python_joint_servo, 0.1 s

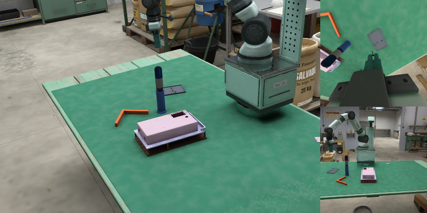R joints 48 32 -7 98 3 54 -22, 288 -419 272, -5 4 -100, -56 -83 -1, 6. Camera 1069 1182 854, -38 -80 -46, -88 46 -8
arm.servo_j([0.841, 0.556, -0.116, 1.705, 0.053, 0.948, -0.376])
arm.gripper.move(0.006)

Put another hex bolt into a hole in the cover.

arm.servo_j([0.731, 0.557, -0.158, 1.610, 0.073, 1.169, -0.119])
arm.gripper.move(0.000)
